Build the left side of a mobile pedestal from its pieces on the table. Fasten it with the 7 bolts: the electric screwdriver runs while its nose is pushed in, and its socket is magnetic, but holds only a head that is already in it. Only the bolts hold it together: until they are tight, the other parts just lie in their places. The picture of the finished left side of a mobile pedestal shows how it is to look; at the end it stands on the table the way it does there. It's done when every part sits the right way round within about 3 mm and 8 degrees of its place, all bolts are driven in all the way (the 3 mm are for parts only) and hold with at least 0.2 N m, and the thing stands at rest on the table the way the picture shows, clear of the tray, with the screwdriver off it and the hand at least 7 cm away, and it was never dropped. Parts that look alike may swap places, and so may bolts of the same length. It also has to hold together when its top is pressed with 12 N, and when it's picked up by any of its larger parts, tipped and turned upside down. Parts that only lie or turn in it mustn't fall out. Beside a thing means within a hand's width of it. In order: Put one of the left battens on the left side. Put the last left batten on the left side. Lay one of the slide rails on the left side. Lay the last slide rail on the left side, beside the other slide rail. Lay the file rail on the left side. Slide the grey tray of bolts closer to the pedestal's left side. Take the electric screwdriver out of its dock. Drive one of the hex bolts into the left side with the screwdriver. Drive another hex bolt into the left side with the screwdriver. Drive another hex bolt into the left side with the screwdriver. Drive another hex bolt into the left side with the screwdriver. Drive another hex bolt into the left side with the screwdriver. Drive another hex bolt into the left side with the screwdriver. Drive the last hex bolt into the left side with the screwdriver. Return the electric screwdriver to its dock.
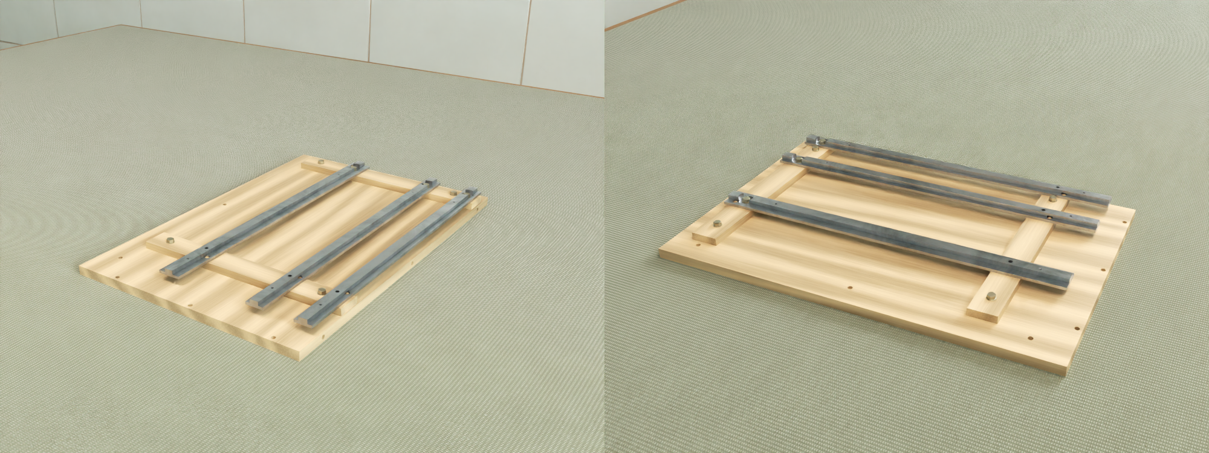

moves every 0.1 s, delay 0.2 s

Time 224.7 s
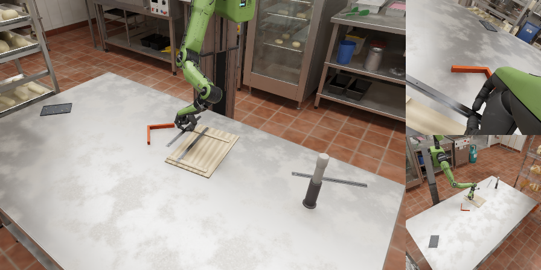C537 R476698516493599485413501549003t517533607i518558608m506545563r490543556e479642580

R500524500e499527499
R501523499e500526499
R501520500e500522500
R501512500
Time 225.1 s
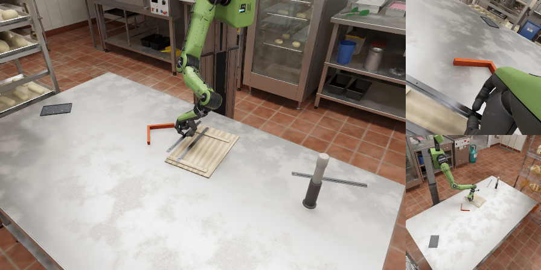C537 R476708516493599485413501549003t517533607i518558608m506545563r490543556e479651580

hold
hold
hold
hold
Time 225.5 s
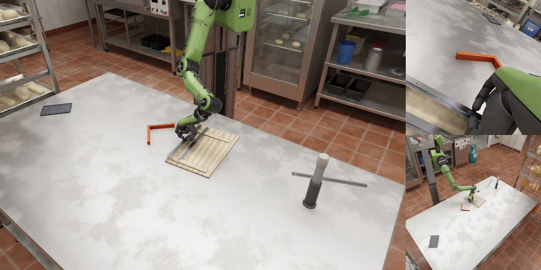C537 R476711516493599485413501549003t517533607i518558608m506545563r490543556e479654580

hold
hold
hold
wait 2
R500501500e499504500
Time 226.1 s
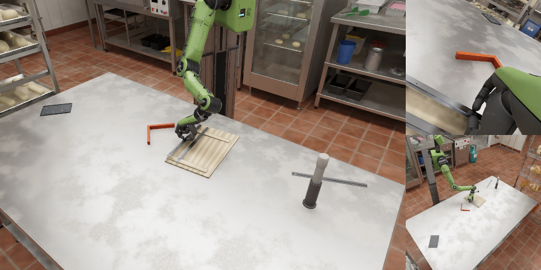C537 R476711516493599485413501549003t517533607i518558608m506545563r490543556e479654580

R500502500
R500502500
hold
hold
hold
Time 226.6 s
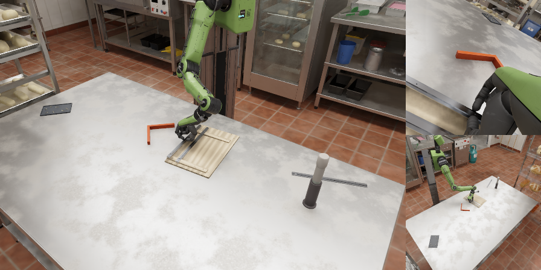C537 R476712516493599485413501549003t517533607i518558608m506545563r490543556e479656580

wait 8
R500500501
hold
hold
R501500500
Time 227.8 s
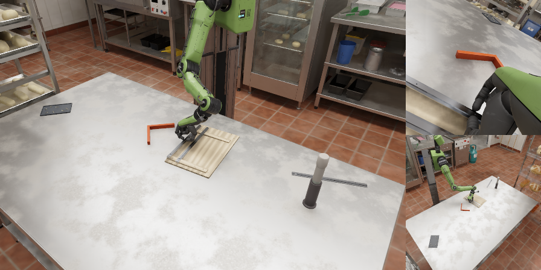C537 R476712516493599485413501549003t517533607i518558608m506545563r490543556e479656580

hold
R501500501
R500500501
hold
R499500500
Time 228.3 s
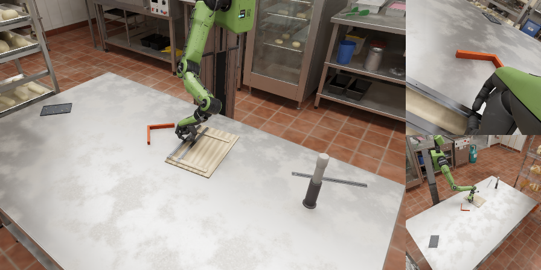C537 R476712516493599485413501549003t517533607i518558608m506545563r490543556e479656580

hold
R500500499
R501500499
hold
hold
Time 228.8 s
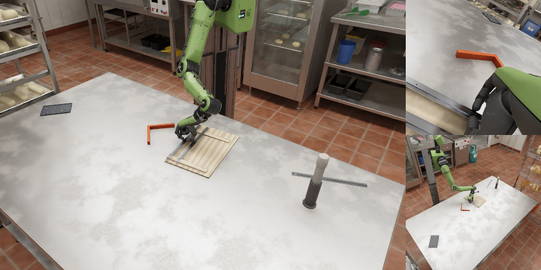C537 R476712516493599485413501549003t517533607i518558608m506545563r490543556e479656580

R501500501
hold
hold
hold
hold
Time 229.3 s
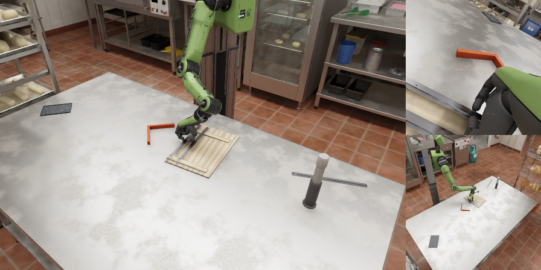C537 R476712516493599485413501549003t517533607i518558608m506545563r490543556e479656580

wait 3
Rt500505497i501495497
Rt500502499i500498499
Rt500499500i500501500
Rt500498500i500502500
Rt500495500i499505500m500500501r500500501
Ri499506500m500499505r500499505
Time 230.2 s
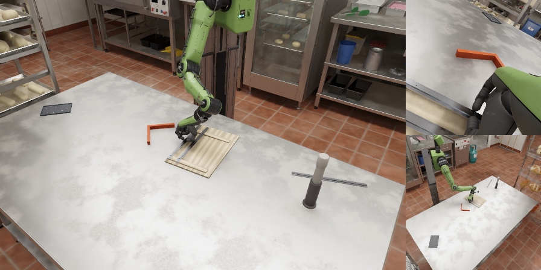C537 R476712516493599485413501549004t517532607i518559608m506545563r490543556e479656580

Rt500498500m500500506r500497506
Rm500500506r500498507
Rm500500506r500499505
Rm500499505
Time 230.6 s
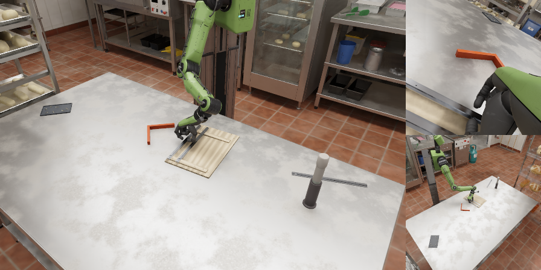C537 R476712516493599485413501549011t517529607i517565608m506544569r490540562e479656580

Rr500500502
Rm500500502
hold
hold
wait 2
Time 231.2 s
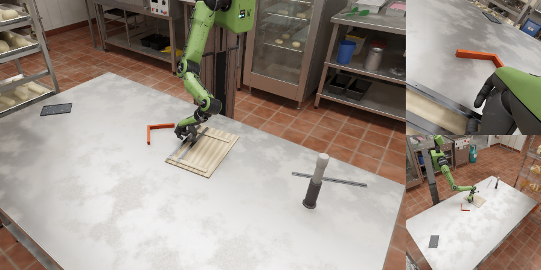C537 R476712516493599485413501549010t517529607i517565608m506544574r490540566e479656580

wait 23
R500497500499499500500
R501492500498498501500
R501487501496497501500
R500483502495496501500
R500481502495496502500
R500483501495497502500
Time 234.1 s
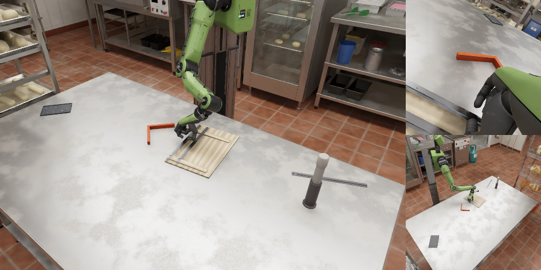C537 R477709516493598481411502546010t517529607i517565608m506544574r490540566e476656582

R500489500497498501500
hold
hold
hold
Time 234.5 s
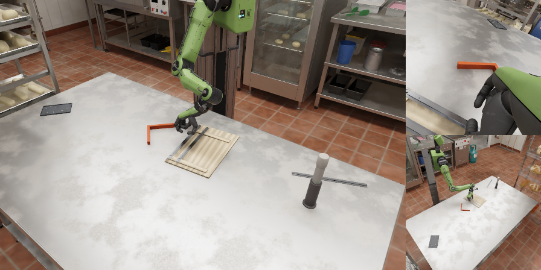C537 R476703516492596475409503542010t517529607i517565608m506544574r490540566e473655584

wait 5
B500500502
R504499499500499499500 B500500512
R511498497500497498500 B500500528
R520497493500495496500 B500500545
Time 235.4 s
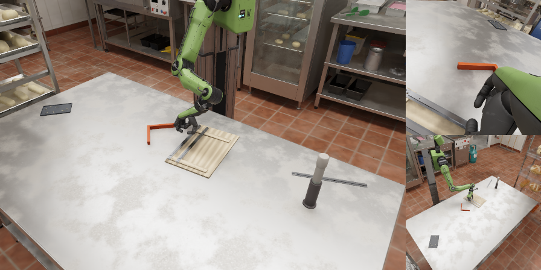C537 R477703516492597475409503541010t517529607i517565608m506544574r490540566e474655583

R526496492500494495500 B500500559
R526497494501493495500 B500500567
R521498497501494496500 B500500570
R512499499 B500500567
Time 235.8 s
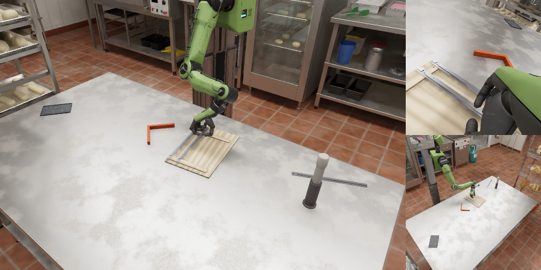C537 R506701508504597475403510521010t517529607i517565608m506544574r490540566e491656574

R503500500 B500500559
R494501500499502501500 B500500547
R485502500499504503500 B500500531
R477502499498506505500 B501500514
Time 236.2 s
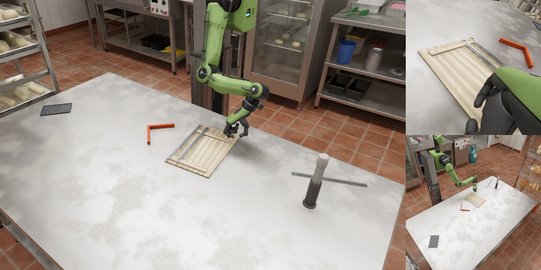C537 R538701506512597478401512500010t517529607i517565608m506544574r490540566e507657569

R473503499497506506500 B506500502
R475503499497506505500 B515500498
R485503499498504504500 B526500499
R494502499 B537500500
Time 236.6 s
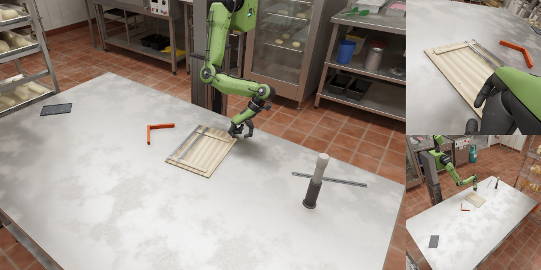C537 R535702505505597475400506503010t517529607i517565608m506544574r490540566e506656566

B547500500
R501500499 B555500499
B561500500
B566500500
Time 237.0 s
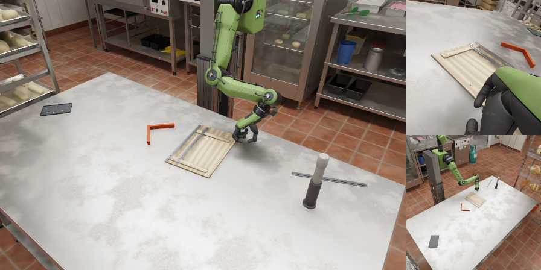C537 R545703495502596473400504506010t517529607i517565608m506544574r490540566e520655555

B569500500
B570500500
B569500500
B566500500
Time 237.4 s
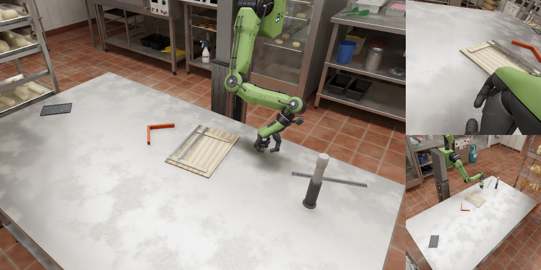C537 R567703478502596474400504506010t517529607i517565608m506544574r490540566e542655538

B561500500
B554500500
B546500500
B537500500
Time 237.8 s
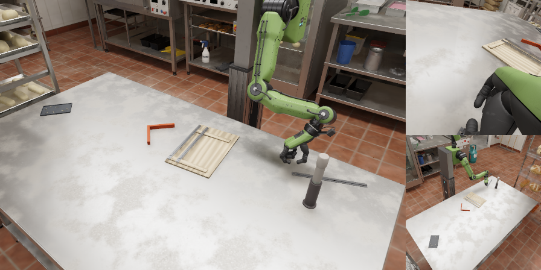C537 R589703462502596474400503506010t517529607i517565608m506544574r490540566e563655522

B527500500
B516500500
hold
hold
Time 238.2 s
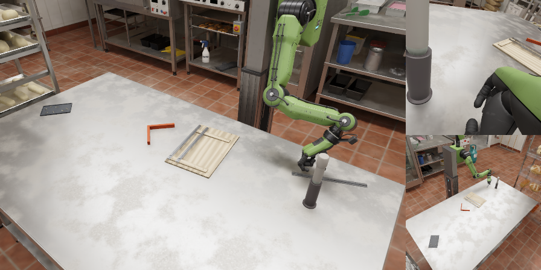C537 R600703453502596474400503506010t517529607i517565608m506544574r490540566e573655515

hold
hold
hold
hold
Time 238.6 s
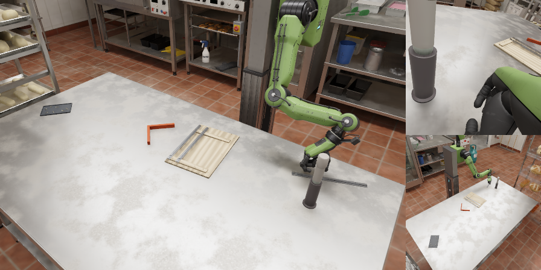C537 R600702453502596474400504506010t517529607i517565608m506544574r490540566e573655515

hold
hold
hold
hold
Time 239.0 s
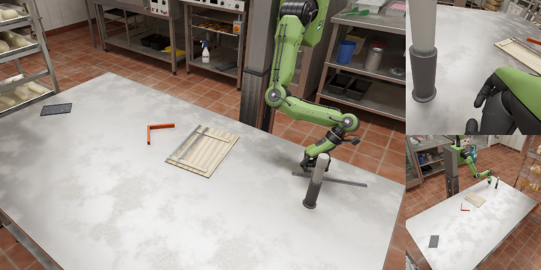C537 R600702453502596474400504506010t517529607i517565608m506544574r490540566e573655515

R500500500500500500500
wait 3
R500499500500499500500t500498500i500501500
R500499500501498500500
R501498500501496500500t500499500
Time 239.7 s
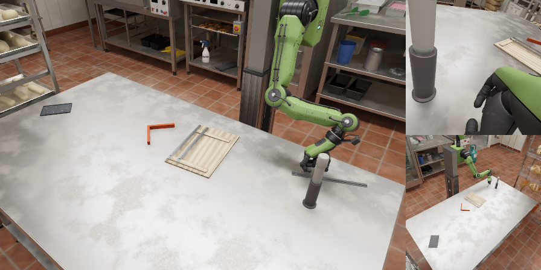C537 R600703453502596474400504506010t517529607i517565608m506544574r490540566e573655515

R501498500501495500500
R501498500501495500500
R501498500502495501500
R502496500502493501500
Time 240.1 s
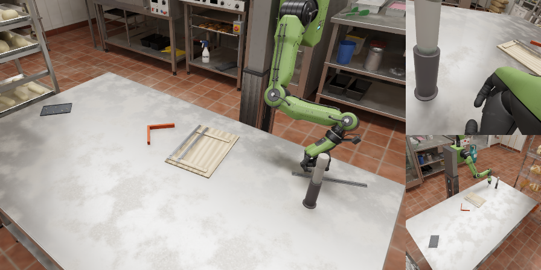C537 R601702453503597475400503500012t517528607i517566608m506544574r490540566e571655515

R503495500502491501500
R503494500502489501500
R504493499503486501500
R505493499503484502500
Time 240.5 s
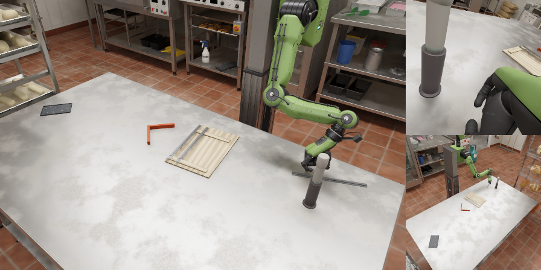C537 R602700453505598478401502489012t517528607i517566608m506544574r490540566e570655515

R506492500503483502500
R507492501503482502500
R507492501503482502500
R507493501503482502500
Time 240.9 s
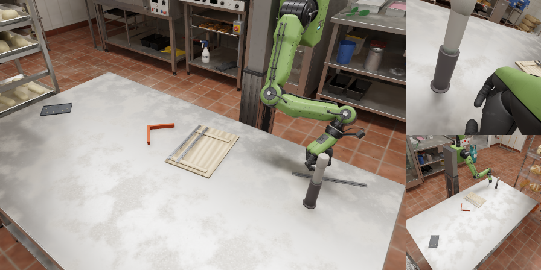C537 R604697453507598484406501467012t517528607i517566608m506544574r490540566e566654515

R509492500502482502500
R509492501502482502500
R510493501502482503500
R510493501502482503500
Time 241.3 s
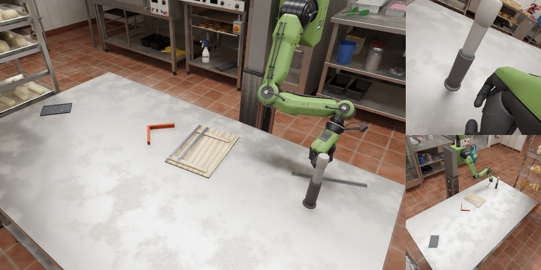C537 R607694453507599490418500443012t517528607i517566608m506544574r490540566e564653515

R511493501501482503500
R511494502501482503500
R511494503501482503500
R511494503501482503500
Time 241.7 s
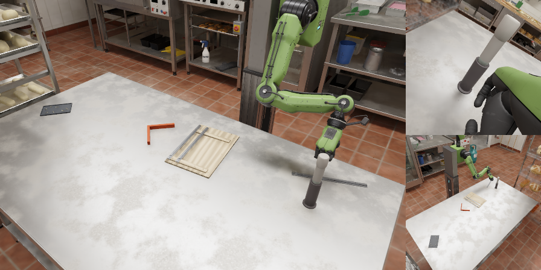C537 R611691454505600494436498423012t517528607i517566608m506544574r490540566e562652516

R512494503501483503500
R512495503501484503500
R511495503500486503500
R509496503500488502500
